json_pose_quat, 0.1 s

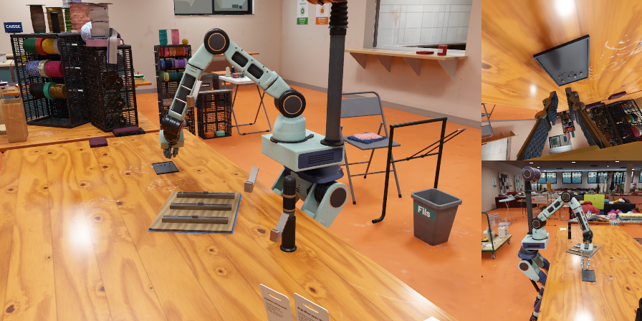R 420 -360 70, -14 -75 -64, 98 -18 0, 20. Base. Camera 881 1400 620, -39 -86 -31, -91 42 -2
{"arm": {"position": [0.420, -0.360, 0.070], "rotation": [0.270, 0.696, 0.581, -0.326], "gripper": 0.020}, "base": [0.000, 0.000, 0.000]}

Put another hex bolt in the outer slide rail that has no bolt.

{"arm": {"position": [0.417, -0.373, 0.066], "rotation": [0.305, 0.650, 0.617, -0.323]}}
